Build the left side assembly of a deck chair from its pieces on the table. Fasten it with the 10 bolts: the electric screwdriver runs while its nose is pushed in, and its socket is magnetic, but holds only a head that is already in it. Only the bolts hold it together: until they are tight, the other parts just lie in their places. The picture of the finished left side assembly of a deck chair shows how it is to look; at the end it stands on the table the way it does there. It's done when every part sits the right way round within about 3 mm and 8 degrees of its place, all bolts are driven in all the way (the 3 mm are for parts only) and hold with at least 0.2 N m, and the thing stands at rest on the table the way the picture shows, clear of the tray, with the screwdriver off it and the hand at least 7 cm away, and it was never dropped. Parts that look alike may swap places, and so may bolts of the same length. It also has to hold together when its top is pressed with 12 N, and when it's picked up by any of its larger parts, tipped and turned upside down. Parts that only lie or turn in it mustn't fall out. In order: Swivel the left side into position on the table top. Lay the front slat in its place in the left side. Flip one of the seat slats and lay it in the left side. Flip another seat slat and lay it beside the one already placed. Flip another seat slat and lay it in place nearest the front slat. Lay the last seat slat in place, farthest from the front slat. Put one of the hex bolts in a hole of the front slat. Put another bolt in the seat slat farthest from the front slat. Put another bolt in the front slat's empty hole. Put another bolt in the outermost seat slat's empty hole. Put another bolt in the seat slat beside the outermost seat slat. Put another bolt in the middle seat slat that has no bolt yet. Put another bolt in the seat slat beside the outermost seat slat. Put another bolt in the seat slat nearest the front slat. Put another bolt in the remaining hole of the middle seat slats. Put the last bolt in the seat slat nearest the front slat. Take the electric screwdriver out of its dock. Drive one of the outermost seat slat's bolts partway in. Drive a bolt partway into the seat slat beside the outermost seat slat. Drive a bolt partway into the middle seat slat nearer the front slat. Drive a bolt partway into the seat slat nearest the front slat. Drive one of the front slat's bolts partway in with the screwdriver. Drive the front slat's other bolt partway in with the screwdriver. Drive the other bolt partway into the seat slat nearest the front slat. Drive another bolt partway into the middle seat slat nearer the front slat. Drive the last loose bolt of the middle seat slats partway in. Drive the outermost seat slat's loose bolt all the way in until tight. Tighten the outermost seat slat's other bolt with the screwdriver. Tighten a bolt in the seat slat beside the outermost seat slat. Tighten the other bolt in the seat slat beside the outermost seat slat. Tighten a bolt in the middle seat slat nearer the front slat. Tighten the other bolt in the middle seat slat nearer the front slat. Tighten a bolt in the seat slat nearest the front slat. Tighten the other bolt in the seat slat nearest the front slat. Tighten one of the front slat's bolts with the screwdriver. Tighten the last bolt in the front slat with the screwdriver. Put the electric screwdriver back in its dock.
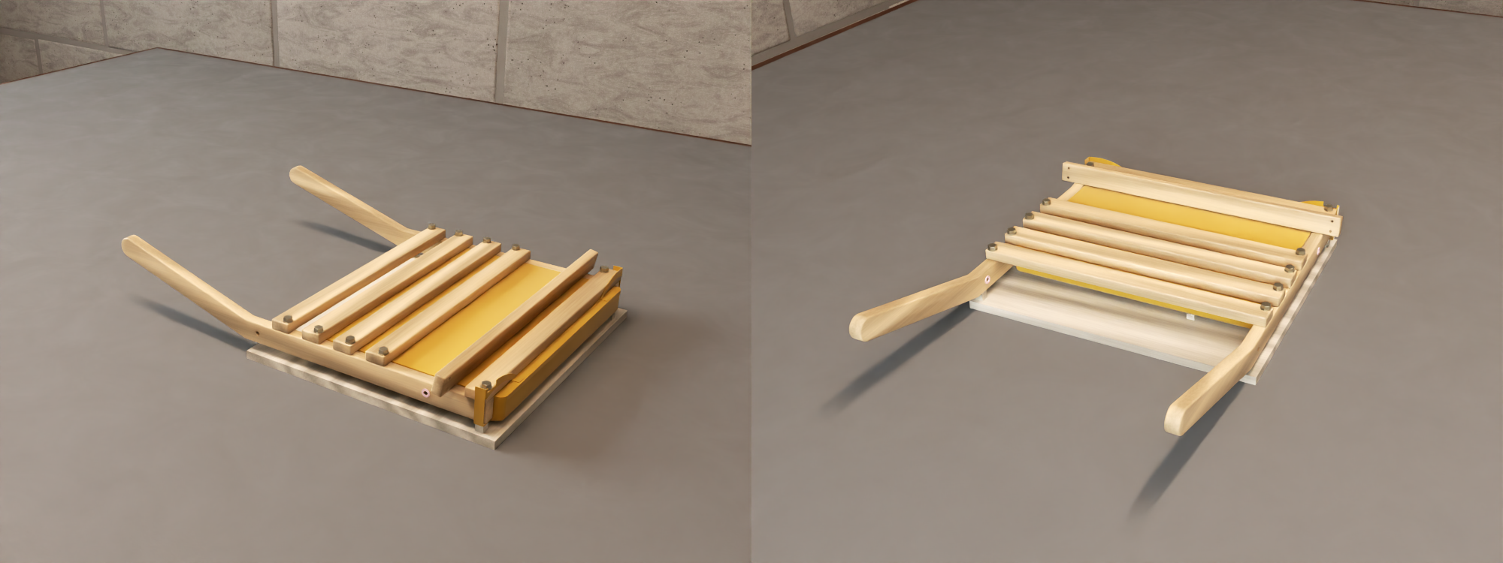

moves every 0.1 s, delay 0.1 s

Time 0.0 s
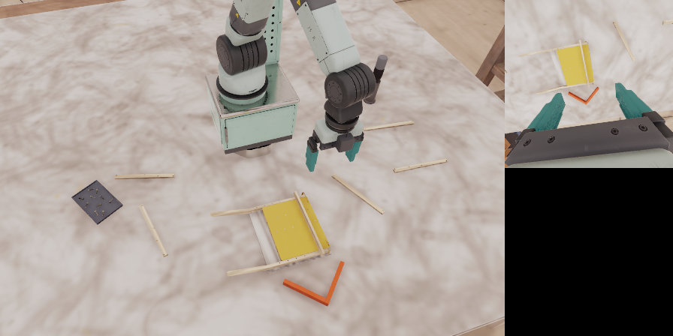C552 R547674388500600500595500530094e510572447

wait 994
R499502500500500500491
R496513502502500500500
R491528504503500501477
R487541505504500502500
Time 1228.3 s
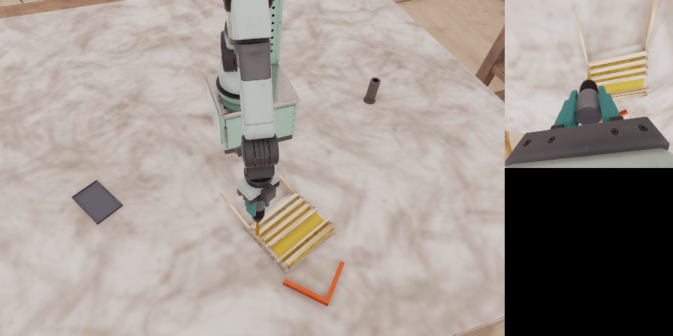C552 R504707375500600502576499565036e497583424

R500499500
R501496501
hold
R499501499
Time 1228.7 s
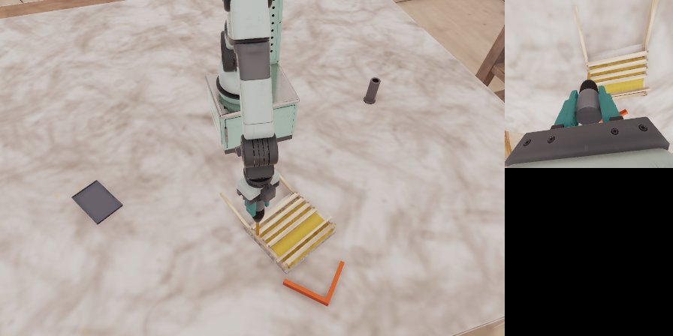C552 R504706376500600501576500565036e497583424

R498505498
hold
R500499500
R501496501
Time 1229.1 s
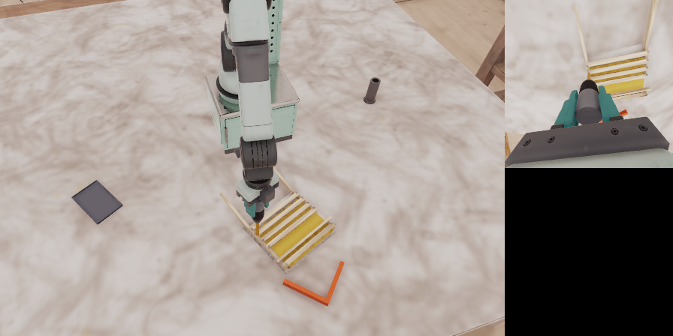C552 R503706375500600502576499565036e496583424

hold
R500501499
R498506498
hold
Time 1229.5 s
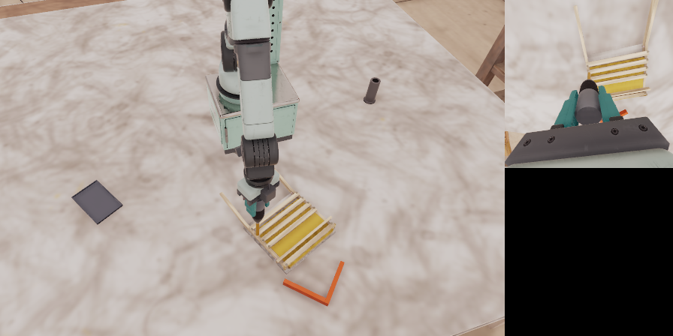C552 R504706375500600502576499565036e497583424

R499499500
R500496501
hold
R499502499
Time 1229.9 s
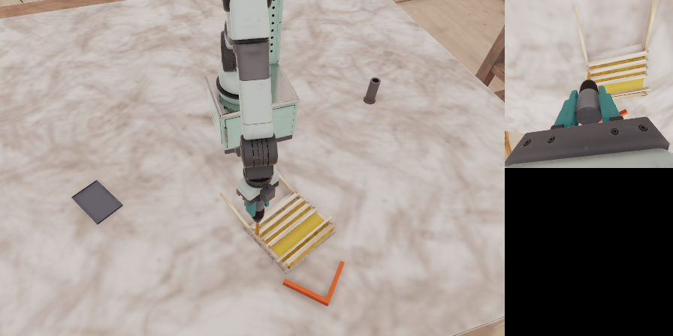C552 R504706376500600501576499565036e496583424

R498506498
hold
R500498500
R500496501
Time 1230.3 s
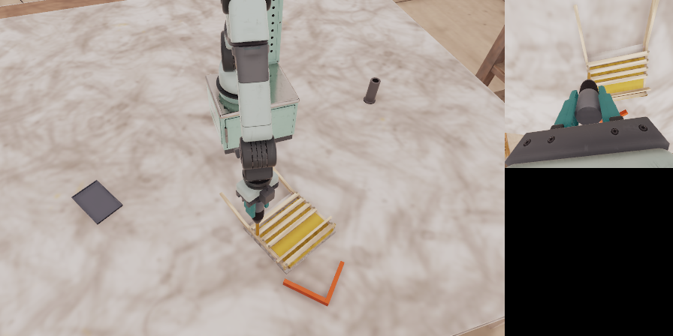C552 R503707375501600502576498565036e496583423

R500498501
R499501499
R498506498
hold
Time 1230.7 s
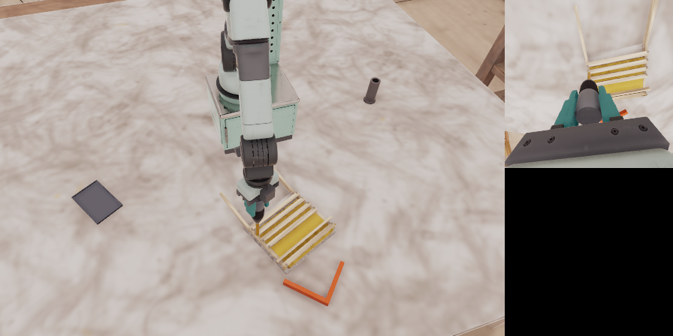C552 R503707375501600502576499565036e496583423

R500499500
R501496500
hold
R499502499
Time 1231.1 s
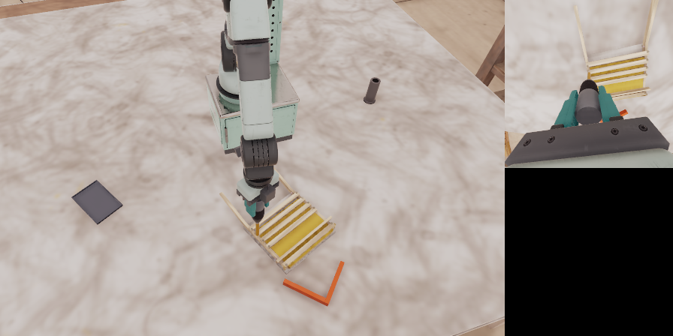C552 R504706375500600501576499565036e496583424

R497506498
R498505499
R500498501
R500496502
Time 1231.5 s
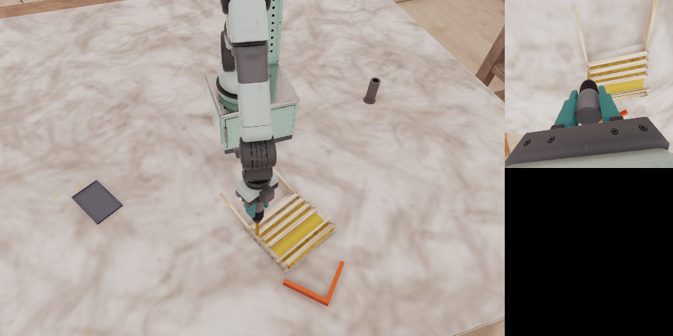C552 R503707375501600502576498565036e496583423

R500498501
R499502500
R498506499
hold
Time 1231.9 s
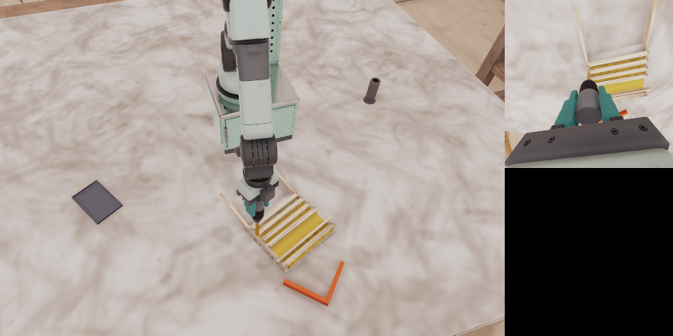C552 R503707376500600501576499565036e496583424

R501498501
R502496502
hold
hold
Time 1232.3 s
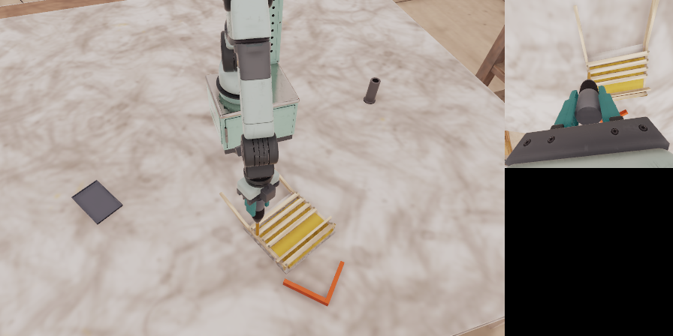C552 R504706376500600500576500565036e497583424

hold
hold
hold
hold
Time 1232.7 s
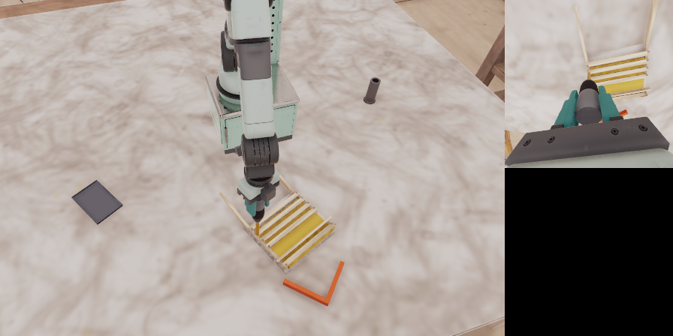C552 R504706376499600500576500565036e497583424

hold
hold
R500499499
R499499498
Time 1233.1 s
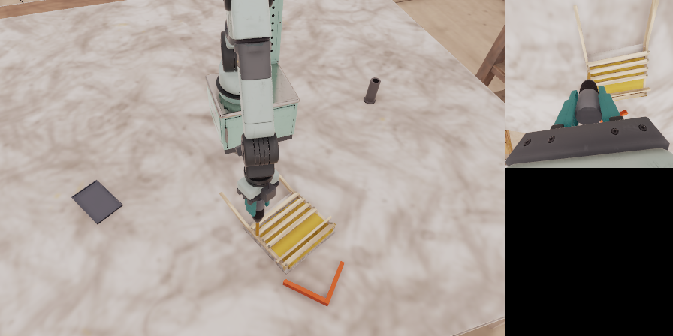C552 R504706376500600501576500565036e497583424

R498502498
R497506498
R499503499
R501497501
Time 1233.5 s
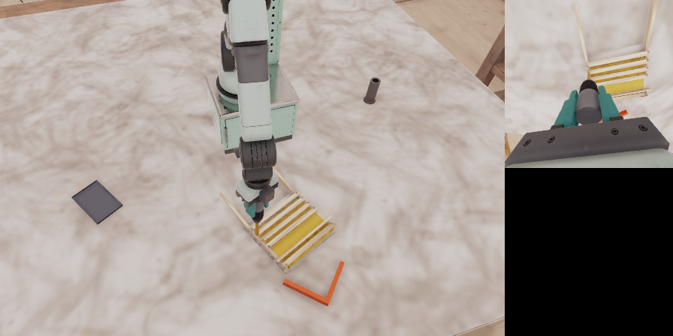C552 R503707375501600502576498565036e496583423

R501497501
hold
R499502499
R498506498
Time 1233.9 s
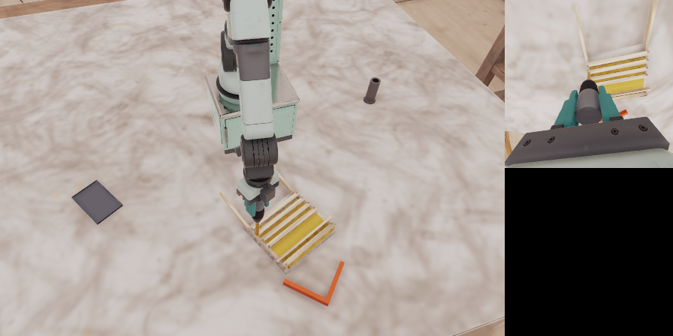C552 R503707376500600501576499565036e497583424

R499503499
R501496501
R501495501
R501498501
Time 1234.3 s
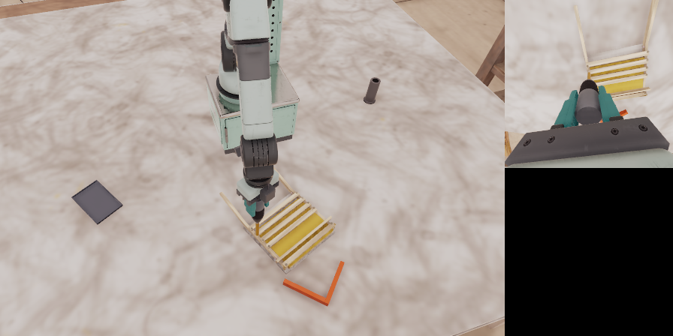C552 R503706376500600501576500565036e496583424

hold
hold
hold
hold
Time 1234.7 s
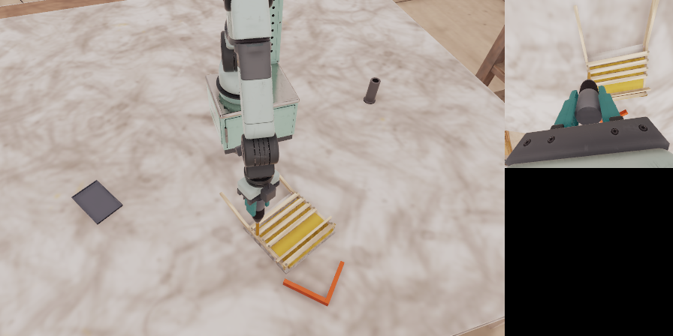C552 R504706376499600501576500565036e497583424

hold
hold
hold
R499498499
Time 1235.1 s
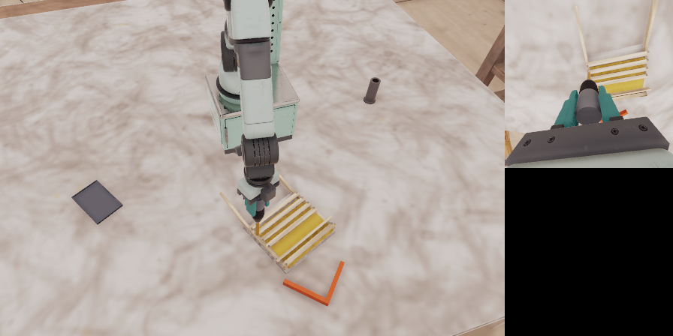C552 R504706376500600501576500565036e497583424

R499500498
R498505497
R498505498
R500500500
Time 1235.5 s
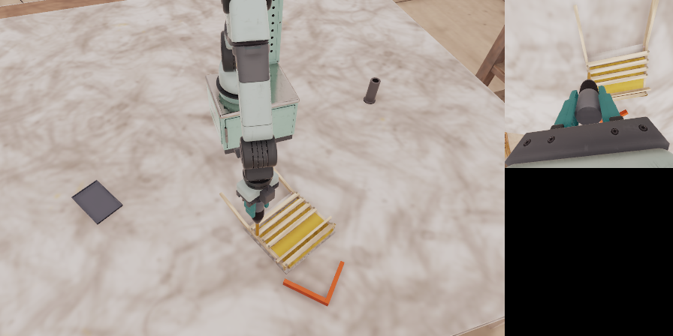C552 R503707375500600502576498565036e496583423

R502497502
hold
R501499501
hold
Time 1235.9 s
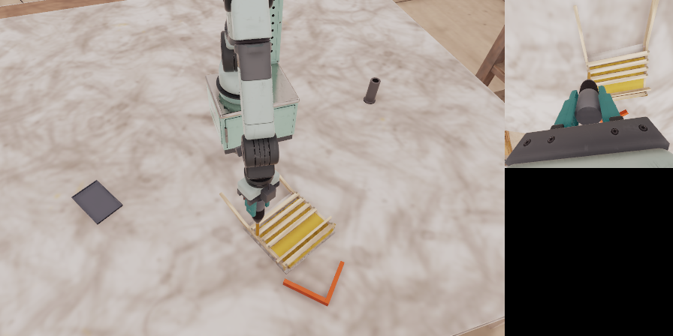C552 R504707376499600501576500565036e497583424

hold
hold
hold
hold
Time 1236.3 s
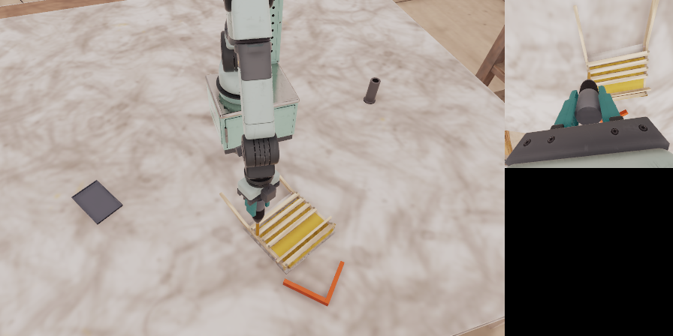C552 R504707376499600501576500565036e497583424

hold
hold
R499500499
R498503498
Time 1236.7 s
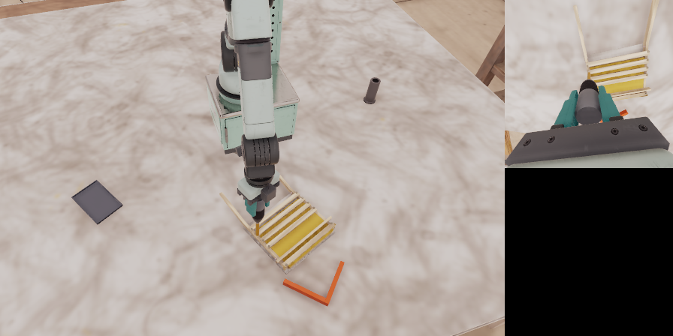C552 R504707376500600501576500565036e497583424

R498507497
R499503499
R501496501
R502497502
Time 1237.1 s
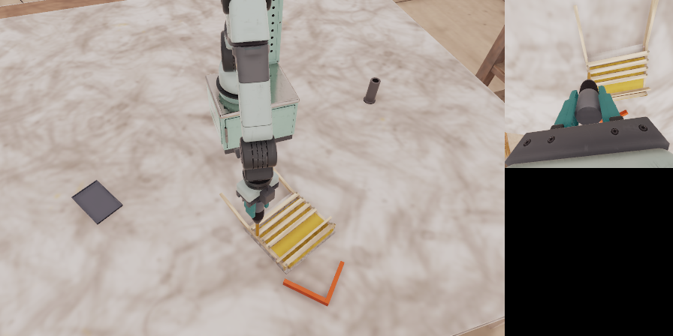C552 R503707375500600502576499564036e496583423

hold
hold
R500498500
hold
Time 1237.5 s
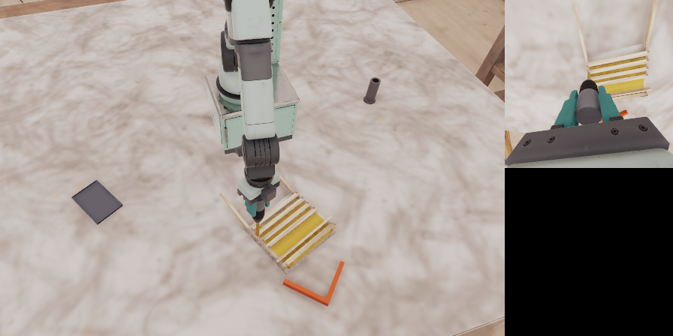C552 R504707376499600501576500565036e497583424

hold
hold
hold
hold
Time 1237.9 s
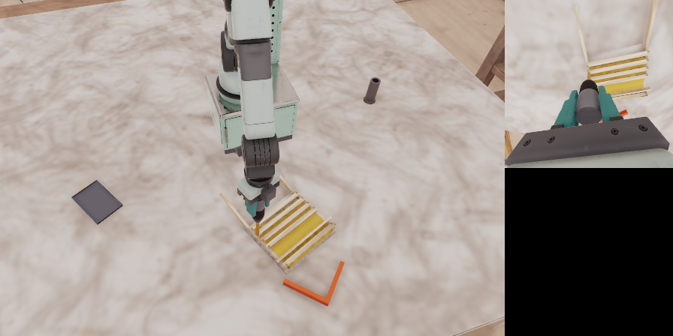C552 R504707376499600501576500565036e497583424

R499499499
R498501498
R497505497
hold
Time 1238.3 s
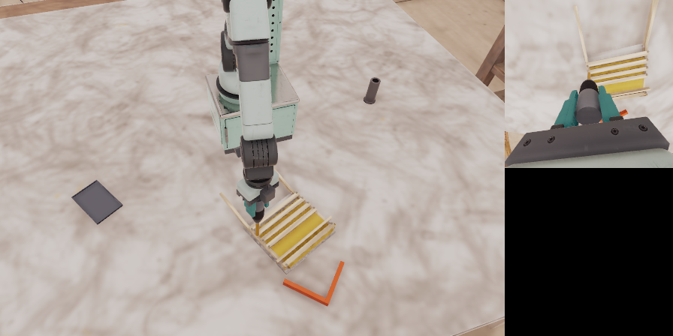C552 R503707375500600502576499565036e496583424

R500499500
R501496502
hold
hold
